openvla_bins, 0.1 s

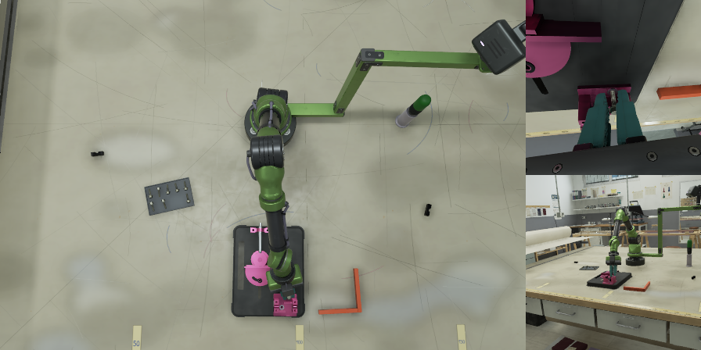R 75 353 1258, 14 63 76, 97 -24 2, 14. Camera 1364, 1 -18 -98

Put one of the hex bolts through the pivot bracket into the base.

128 129 130 128 128 128 0
